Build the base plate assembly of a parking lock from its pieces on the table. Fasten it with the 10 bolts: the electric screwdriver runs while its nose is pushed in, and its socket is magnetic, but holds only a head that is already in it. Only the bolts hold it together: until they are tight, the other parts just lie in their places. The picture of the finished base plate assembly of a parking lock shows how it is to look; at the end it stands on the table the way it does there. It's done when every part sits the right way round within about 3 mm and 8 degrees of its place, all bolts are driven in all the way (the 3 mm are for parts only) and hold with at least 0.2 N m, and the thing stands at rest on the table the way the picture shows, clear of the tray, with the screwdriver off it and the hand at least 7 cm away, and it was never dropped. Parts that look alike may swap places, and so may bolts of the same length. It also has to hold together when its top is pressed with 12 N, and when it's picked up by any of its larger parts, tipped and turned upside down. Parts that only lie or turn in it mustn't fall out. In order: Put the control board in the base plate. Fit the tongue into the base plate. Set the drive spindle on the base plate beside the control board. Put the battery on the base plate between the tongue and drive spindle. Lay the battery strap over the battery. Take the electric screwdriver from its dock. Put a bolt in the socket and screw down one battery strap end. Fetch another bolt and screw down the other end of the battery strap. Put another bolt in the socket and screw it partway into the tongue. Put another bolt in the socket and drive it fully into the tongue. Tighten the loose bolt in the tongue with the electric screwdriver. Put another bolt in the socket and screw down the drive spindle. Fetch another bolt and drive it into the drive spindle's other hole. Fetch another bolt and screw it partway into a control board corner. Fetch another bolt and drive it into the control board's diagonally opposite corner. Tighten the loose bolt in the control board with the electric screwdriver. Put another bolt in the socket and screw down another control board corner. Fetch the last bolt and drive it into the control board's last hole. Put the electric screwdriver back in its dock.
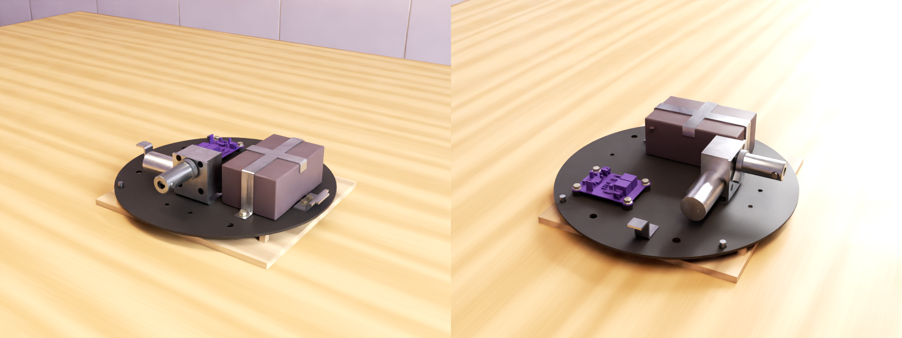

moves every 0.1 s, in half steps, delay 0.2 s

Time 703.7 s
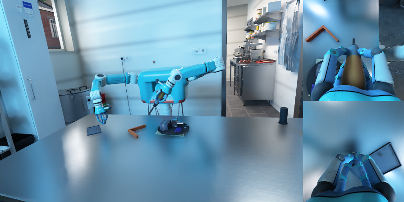C514 R397613557510599497413507451000t500495623i505500623m500506624r494500624e387541628 L508578552440578521465451580027t500522622i519500622m500482622r481500622e611525552

R453510495503500511500 Li458493460m503541464r539491469
R473516498501500507500 Li458493460m503541464r539491469
R490518501 Li457493460m503541464r539491469
R499512501t500510494i485500490m500483489r518500488 Li457493460m503541464r539491469
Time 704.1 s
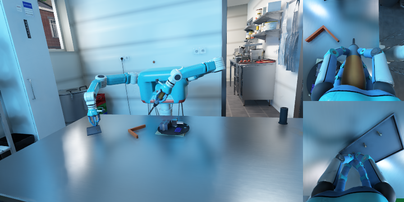C514 R385616556500600500413500451000t500495623i505500623m500506624r494500624e389543625 L508578551440578521465451580027t500522622i519500622m500482622r481500622e611525552

Rt500500498i497500496m500495496r505500495 Li457493460m503541464r539491469
Rt500492500i508500499m500506499r494500498 Li458493460m503541464r539491469
Rt500491500i509500500m500508499r492500499 Li458493460m503541464r539491469
Ri508500501m500507500 Li457493460m503541464r539491469
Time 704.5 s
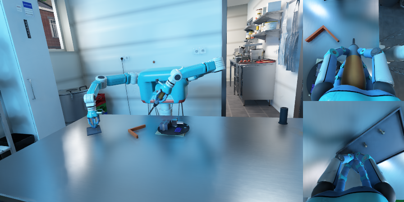C514 R385618556500600500413500451005t500491622i508500622m500509623r491500623e389544625 L508578551440578521465451580027t500522622i519500622m500482622r481500622e611525552

Li457493460m503541464r539491469
Li457493460m503541464r539491469
Li458493460m503541463r539491468
Li458493460m503541463r539491468
Li457493460m503541464r539491469
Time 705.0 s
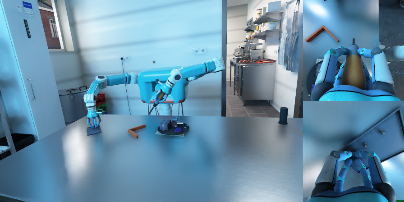C514 R385618556500600500413500451016t500486623i514500623m500515623r485500623e389544625 L508578552440578521465451580027t500522622i519500622m500482622r481500622e611525552

R501490501 Li457493460m503541464r539491469
R501480501 Li457493460m503541464r539491469
R501466501 Li458493460m503541463r539491468
R501456501 Li458493460m503541463r539491468
R501452501 Li457493460m503541464r539491469
R501452501 Li457493460m503541464r539491469
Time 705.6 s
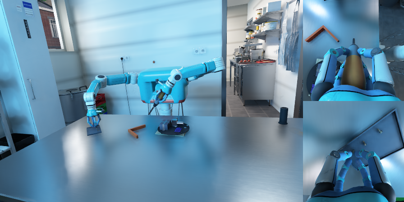C514 R385613556500600500413500451016t500486623i514500623m500515623r485500623e389541626 L508578552440578521465451580027t500522622i519500622m500482622r481500622e611525552

R500466503 Li457493460m503541464r539491469
R501486504 Li458493460m503541463r539491468
Li458493460m503541463r539491468
R501496501 Li457493460m503541464r539491469
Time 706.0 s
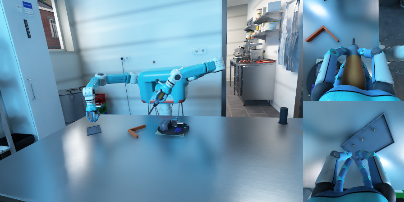C514 R385605556500600500413500451016t500486623i514500623m500515623r485500623e388538627 L508578552440578521465451580027t500522622i519500622m500482622r481500622e611525552

Li457493460m503541464r539491469
Li457493460m503541464r539491469
Li458493460m503541463r539491468
Li458493460m503541463r539491468
R496494496 L504492501i457493460m503541464r539491469
R487488487 L508484500i457493460m503541464r539491469
R478480477 L514478497i457493460m503541464r539491469
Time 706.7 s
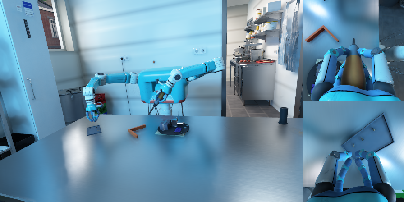C514 R385605556500600500413500451016t500486623i514500623m500515623r485500623e389538626 L508578552440578521465451580027t500522622i519500622m500482622r481500622e611525552

R469474469 L516474496i458493460m503541463r539491468
R471476467 L517474497i458493460m503541463r539491468
R476480473 L514478497i457493460m503541464r539491469
R486486483 L510484499i457493460m503541464r539491469
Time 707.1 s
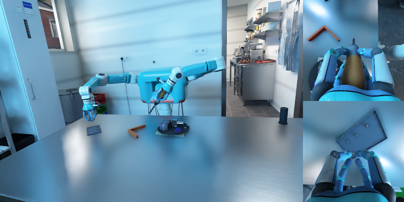C514 R379601550500600500413500451016t500486623i514500623m500515623r485500623e394540619 L510574551440578521465451580027t500522622i519500622m500482622r481500622e614524553

R493492493 L504488499i457493460m503541463r539491468
Li458493460m502541463r539491468
Li458493460m502541463r539491468
Li457493460m502541464r539491469
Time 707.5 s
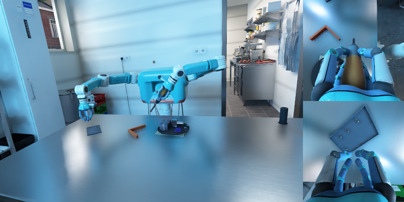C514 R376599546500600500413500451016t500486623i514500623m500515623r485500623e397540615 L512571550440578521465451580027t500522622i519500622m500482622r481500622e615524554

Li457493460m502541464r539491469
Li457493460m502541463r539491468
Li458493460m502541463r539491468
Li458493460m502541463r539491468
Li457493460m502541464r539491469
Li457493460m502541464r539491469
Li457493460m502541463r539491468
Li458493460m502541463r539491468
Li458493460m502541463r539491468
Li457493460m502541463r539491468
R501496501 Li457493460m502541464r539491469
Li457493460m502541463r539491468
Li458493460m502541463r539491468
Li458493460m502541463r539491468
Li457493460m502541463r539491468
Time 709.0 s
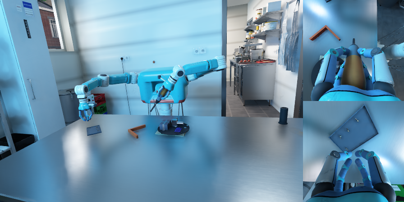C514 R376599546500600500413500451016t500486623i514500623m500515623r485500623e397540615 L512571550440578521465451580027t500522622i519500622m500482622r481500622e615524554

Li457493460m502541464r539491469
Li457493460m502541463r539491468
Li458493460m502541463r539491468
Li458493460m502541463r539491468
Li457493460m502541463r539491468
Li457493460m502541463r539491468
Li457493460m502541463r539491468
Li458493460m502541463r539491468
Li458493460m502541463r539491468
Li457493460m502541463r539491468
Li457493460m502541463r539491468
Li457493460m502541463r539491468
Li458493460m502541463r539491468
Li458493460m502541463r539491468
Li457493460m502541463r539491468
Li457493460m502541463r539491468
Li457493460m502541463r539491468
Li458493460m502541463r539491468
Li458493460m502541463r539491468
Li457493460m502541463r539491468
Li457493460m502541463r539491468
Li457493460m502541463r539491468
Li458493460m502541463r539491468
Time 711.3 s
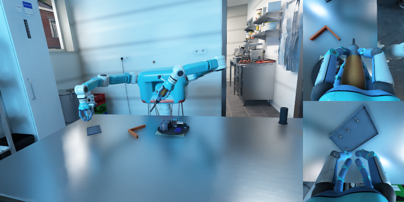C514 R376599546500600500413500451016t500486623i514500623m500515623r485500623e397540615 L512571550440578521465451580027t500522622i519500622m500482622r481500622e615524554

R506500509501502501500 Li458493460m502541463r539491468
R513508516500504503500 Li457493460m502541463r539491468
R518516527500504506500 Li457493460m502541463r539491468
R528524537501506507500 Li457493460m502541463r539491468
R531532537503508506500 Li458493460m502541463r539491468
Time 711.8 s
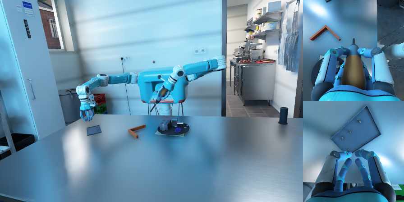C514 R380602551497600501412497453016t500486623i514500623m500515623r485500623e393539620 L512571550440578521465451580027t500522622i519500622m500482622r481500622e615524554

R527536530503506506500 Li458493460m502541463r539491468
R517534520501504504500 Li457493460m502541463r539491468
R507526510 Li457493460m502541463r539491468
R503516503 Li457493460m502541463r539491468
